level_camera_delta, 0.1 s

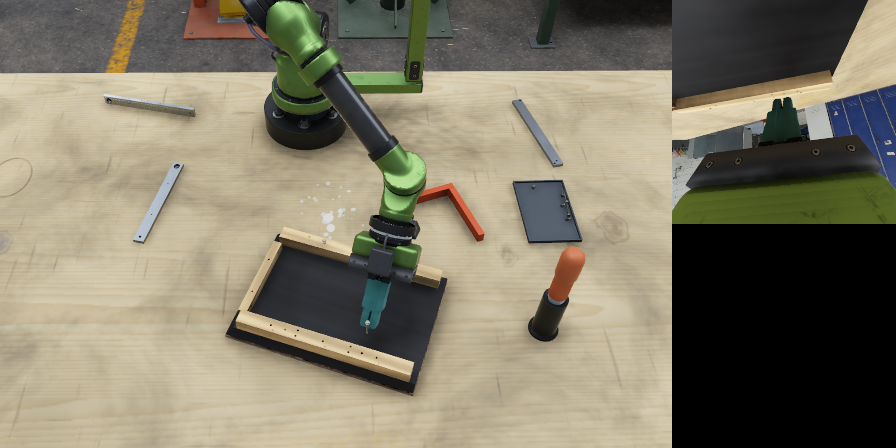R 52 898 569, -22 76 -61, 94 0 -33, 2. Camera 983, 0 77 64, 100 0 0

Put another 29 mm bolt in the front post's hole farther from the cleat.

R497508493500500500498
